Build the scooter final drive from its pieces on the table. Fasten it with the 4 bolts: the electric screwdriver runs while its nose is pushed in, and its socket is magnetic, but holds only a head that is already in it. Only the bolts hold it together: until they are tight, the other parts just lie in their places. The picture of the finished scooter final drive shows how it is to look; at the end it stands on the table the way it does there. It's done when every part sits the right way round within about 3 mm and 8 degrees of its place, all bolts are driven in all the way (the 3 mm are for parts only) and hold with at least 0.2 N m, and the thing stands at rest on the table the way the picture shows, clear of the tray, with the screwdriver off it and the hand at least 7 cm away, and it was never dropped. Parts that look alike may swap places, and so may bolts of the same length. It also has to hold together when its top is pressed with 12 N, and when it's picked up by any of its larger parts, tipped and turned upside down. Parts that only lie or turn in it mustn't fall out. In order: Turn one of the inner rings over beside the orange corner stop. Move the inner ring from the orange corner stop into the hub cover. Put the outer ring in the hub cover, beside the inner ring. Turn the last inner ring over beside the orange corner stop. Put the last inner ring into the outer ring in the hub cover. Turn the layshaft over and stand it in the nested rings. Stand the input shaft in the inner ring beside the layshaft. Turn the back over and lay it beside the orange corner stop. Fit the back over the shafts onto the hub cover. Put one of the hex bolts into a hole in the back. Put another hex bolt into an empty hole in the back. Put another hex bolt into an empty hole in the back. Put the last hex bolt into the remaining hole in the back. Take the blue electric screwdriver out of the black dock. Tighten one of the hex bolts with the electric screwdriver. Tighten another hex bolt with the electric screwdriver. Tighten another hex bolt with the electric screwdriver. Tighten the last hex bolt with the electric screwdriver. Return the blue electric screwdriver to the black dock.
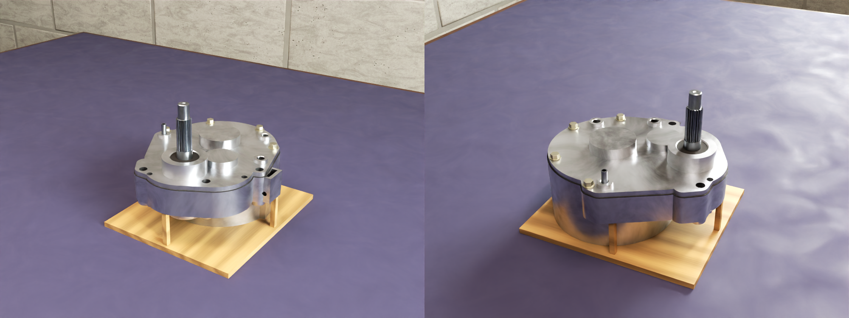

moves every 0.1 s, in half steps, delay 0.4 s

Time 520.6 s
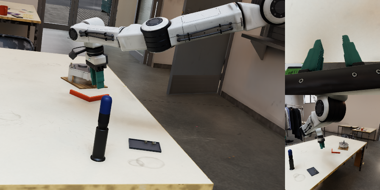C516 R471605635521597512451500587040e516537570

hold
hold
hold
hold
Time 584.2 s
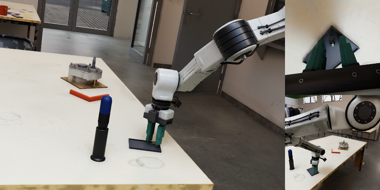C516 R530635582500600499580499439033e565527522

R500502500500500500497
hold
R500502500500500500497
hold
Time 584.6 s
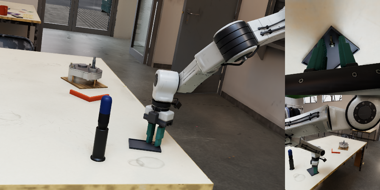C516 R530635582499600499580500439027e566527521

R500502500500500500497
R500502500500500500497
R502502499500500500497
hold
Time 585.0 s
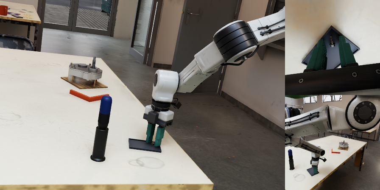C516 R530635582500600500579500439024e566527522

hold
R501502502500500500497
hold
hold
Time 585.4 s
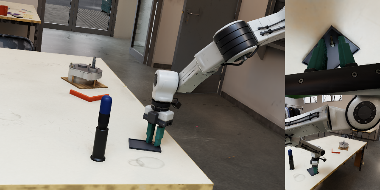C516 R530635582500600500579500439021e566527521

hold
hold
R498502501498500501497
hold
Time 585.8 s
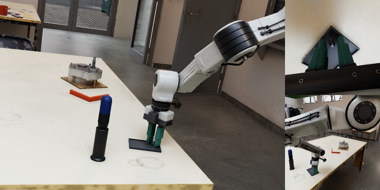C516 R530635582500600500579500439023e566527521

R500502500500500500497
hold
R502502499500498500497
hold
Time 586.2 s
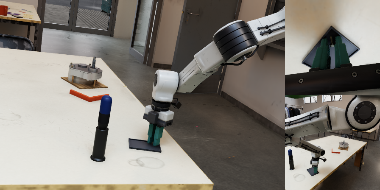C516 R530635582500600499579500439015e565527522

hold
R502502499500500500496
R502502499500500500509
hold
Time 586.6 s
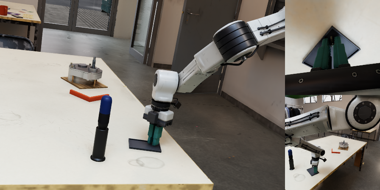C516 R530635582499600500580500440011e566527522

hold
hold
hold
hold
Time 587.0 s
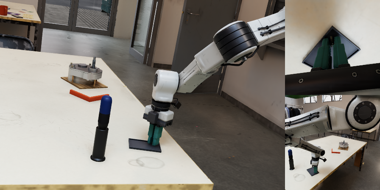C516 R530635582499600500580501440011e566527521

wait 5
R501500498
R501496498499498498500
R499490496499494498500
R495484497500486500500
R493484496498480501500
R491488496498472501500
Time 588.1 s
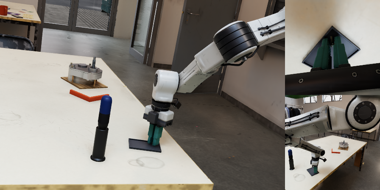C516 R530635582499600500580501440011e566527521

R488492495500468500500
R488496493500466500500
R485498492500464500500
R486498494500464500500
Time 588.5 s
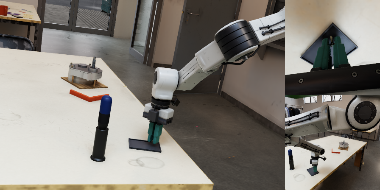C516 R530633581500600499585500447011e566526521

R488500493500464500500
R488500493501464502500
R488502495501466502500
R488504495500468500500
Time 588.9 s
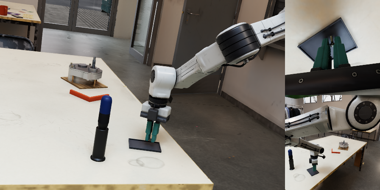C516 R526632580500600499596500473011e568529520

R490508495500472500500
R493508496500478500500
R497510497500484500500
R498510499
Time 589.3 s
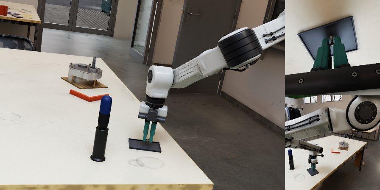C516 R524632579500600499600500498011e569532519

R500508500500496500500
hold
hold
hold
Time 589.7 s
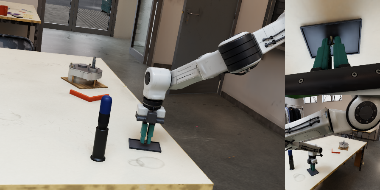C516 R523634578500600499599500513011e570534520

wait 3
R500502500
hold
R500504500
R498504501
R500500500
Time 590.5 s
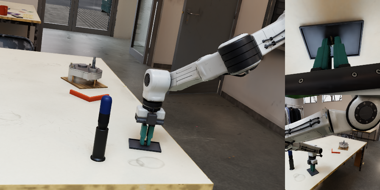C516 R522635578500600499599500514011e570535520

hold
hold
R500498500
hold
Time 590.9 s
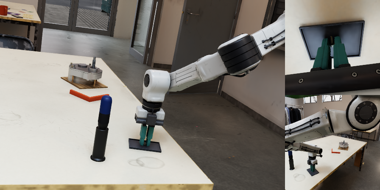C516 R522636578500600500599500513011e570535520

hold
hold
R500500500500500500514
R500500500500500500506
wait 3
R500498500500500500497
hold
hold
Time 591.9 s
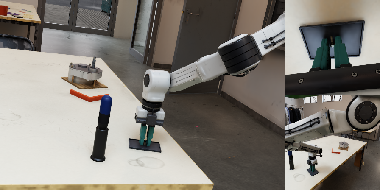C516 R522635578500600500599500514018e570535520

R500498500
R500494500500500500497
R501486502
R501472504
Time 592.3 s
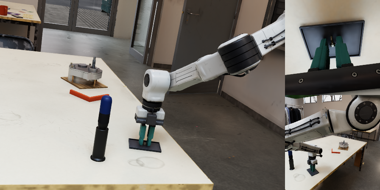C516 R522635578500600500599500514020e570535520

R500462506
R498460507
R498462509
R500470506
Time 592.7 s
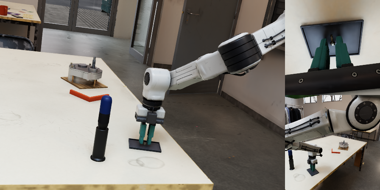C516 R522633578500600499599500514017e570534520

R500478506
hold
hold
hold
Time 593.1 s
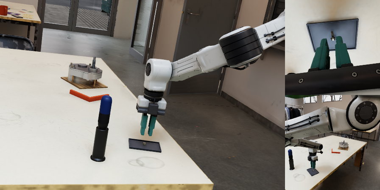C516 R522625580500600500599500513017e569529518

hold
hold
hold
hold
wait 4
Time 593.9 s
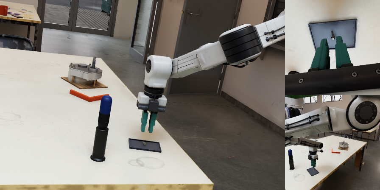C516 R522624580500600500599500514017e569528518

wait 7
R500498500500500500529
R500500500502500501500
R500500500507500502500
R502502499515500502500
R502502499524500504500
R501504498530502504500
R501502498535502505500
R499502498537500504500
R499502496537500506500
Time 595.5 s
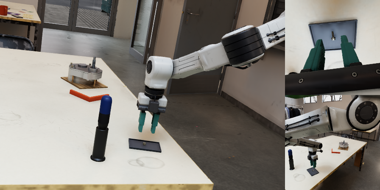C516 R522624580499600505599500514039e571529516

R499502496537502506500
R501502498538502504500
R501500498538500504500
R501500496539500506500
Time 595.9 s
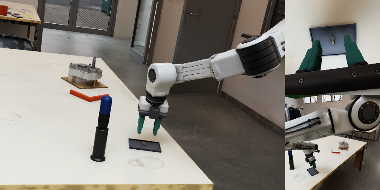C516 R523625580497596528599500513046e581533509

R501498496537502506500
R499498496537502504500
R499496496537502504500
R501496496537500504500
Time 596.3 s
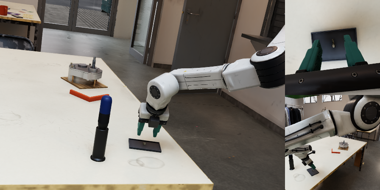C516 R523625579494585553599500512046e591538505

R501496496535500505500
R501498496530502504500
R501498498521502502500
R501498498513500501500
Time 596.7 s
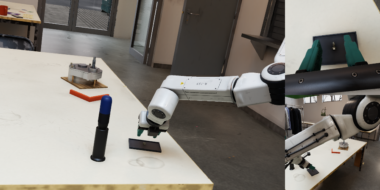C516 R523625578492565576599500511046e601552507

R501500498506500500500
R500500500
hold
hold
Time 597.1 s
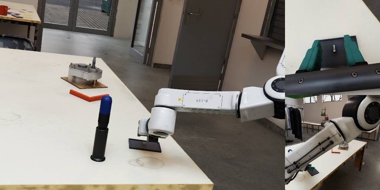C516 R523624578491549587599500510046e604559511

hold
hold
hold
hold
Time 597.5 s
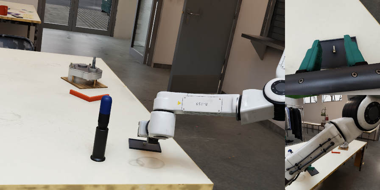C516 R523625578491547588599500510046e604559511

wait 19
R500500500500500500497
R501502502500498500496
R501508502500498500509
R501514502500496500500
R501520502500496500497
R501524502500494500500
R501524502
R501520502500496500509
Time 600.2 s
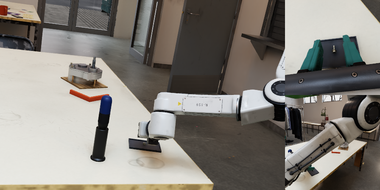C516 R523626578490547588599500512042e604560512

R499512502
R500506500498498501497
R500502500
R500500500500500500500
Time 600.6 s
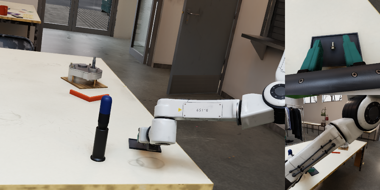C516 R523631578487547587599500515039e605562513

hold
hold
R502500499500500500497
hold
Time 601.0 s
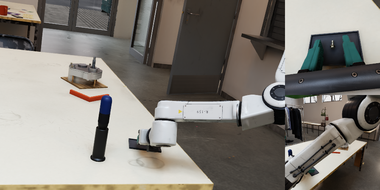C516 R523632578486548587599500516041e605563514

R500500500500500500497
hold
R500498500500500500497
hold
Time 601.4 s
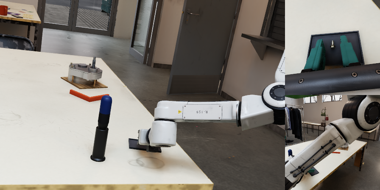C516 R523632578486547587599500516033e605563514

R500500500500500500497
R500502500
R500504500500500500497
R500506500
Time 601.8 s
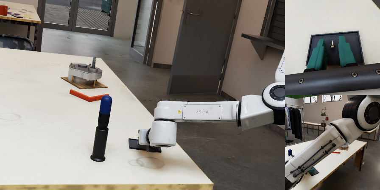C516 R523632578486547587599500516027e605563514

R500506500500500500497
R500506500
R500504500
R500500500
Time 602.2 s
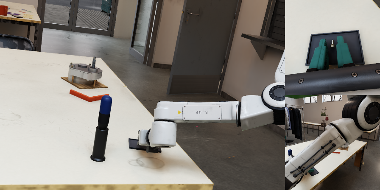C516 R523633578486547587599500516021e605563515

hold
hold
hold
hold
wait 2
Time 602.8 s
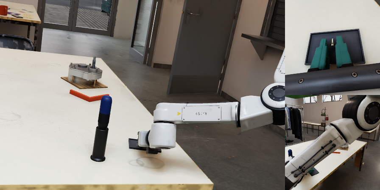C516 R523633578486547587599500516018e605564515

hold
R501500502
hold
R501498504
R499498504
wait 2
R501500502500500500497
R501500502500500500496
R501500502500500500508
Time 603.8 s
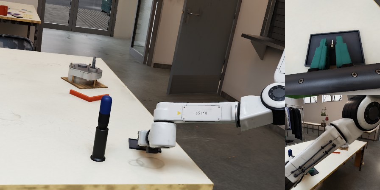C516 R522633579486547587599500516018e605564515

hold
R500498500500500500497
hold
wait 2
R500500500500500500497
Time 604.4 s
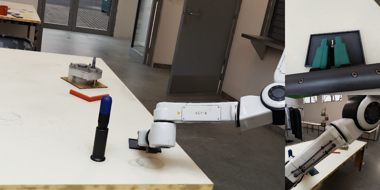C516 R522633579486547587599500516014e605564515

hold
hold
hold
hold
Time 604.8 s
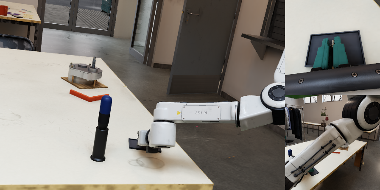C516 R522633579486547587599500516009e605564515

R500500500500500500496
hold
hold
R500500500500500500508
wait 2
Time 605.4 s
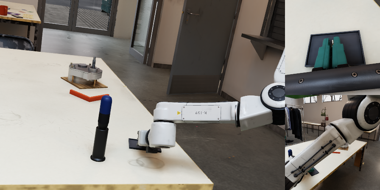C516 R522633579486547587599500516008e604564515

hold
R502500499498500501508
hold
R500500500
hold
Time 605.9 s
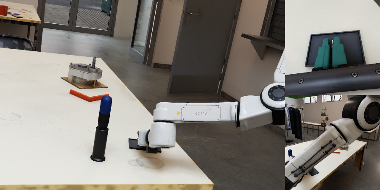C516 R522633579486547587599500516008e604564515

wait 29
R500500500500500500490
R501496502
R501488502
R502480499
R501476498
R500476500
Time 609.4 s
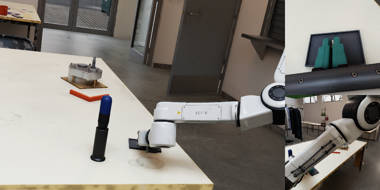C516 R522633579486547587599500516008e605563515

R501478502
R501486502
hold
hold
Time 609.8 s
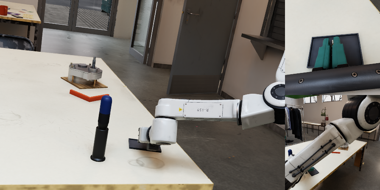C516 R523629579486548587599500516008e606561512

hold
hold
hold
B501497500
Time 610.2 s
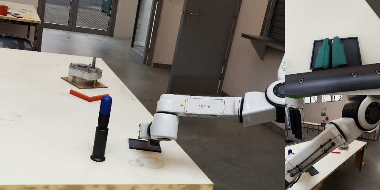C516 R523627579486548587599500516008e606561512

B503490500
B506481500
B509473500
B512466500
B514459500
B516452500
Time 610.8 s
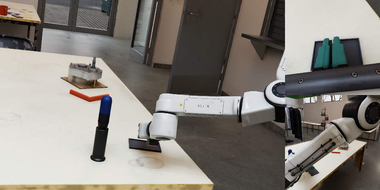C516 R521627582486548587599500516008e603561515

B518446500
B520442500
B521438501
B522435501
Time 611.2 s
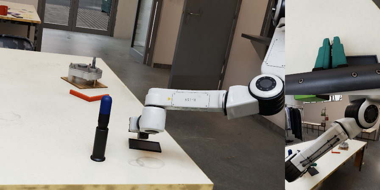C516 R511627595486548587599500516008e593561531

B522434500
B522434500
B522435500
B521437500
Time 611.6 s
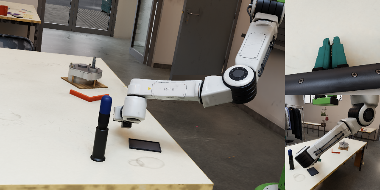C516 R497627614486548587599500516008e581561547

B520440500
B519444500
B517450500
B514456500
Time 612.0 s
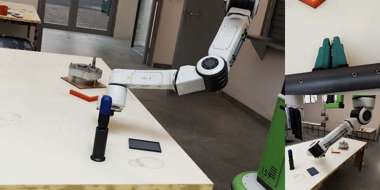C516 R480627639486548587599500516008e563561572

B512463500
B510471500
B507479500
B504487500
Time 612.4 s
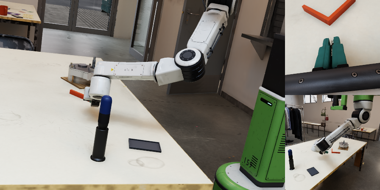C516 R465627660486548587599500516008e549561593

hold
hold
hold
hold
